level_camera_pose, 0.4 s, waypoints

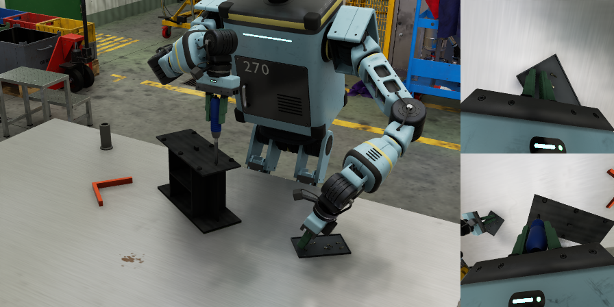R -36 630 1572, -6 99 -12, -88 0 48, 29. L 209 940 1430, -36 90 23, 53 0 85, 10. Base. Camera 966, 0 42 91, 100 -1 0
R491658643494599488412500548029 L552735608464590523553500585010 B500500500

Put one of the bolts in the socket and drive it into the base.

R491658643494599488412500548000
